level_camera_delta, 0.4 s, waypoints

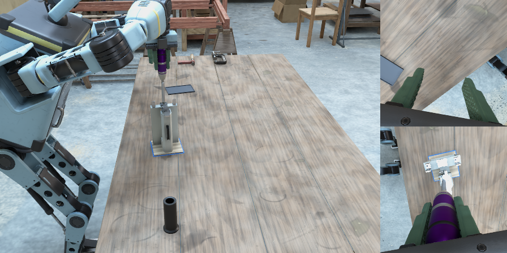R -108 472 1295, 0 100 2, 98 0 22, 31. L -156 568 1648, 1 100 -1, -80 0 -61, 58. Base. Camera 831, -1 49 87, 100 1 0

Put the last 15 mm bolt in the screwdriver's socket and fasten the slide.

R500503500499501499469 L500500500499500499500 B500499500
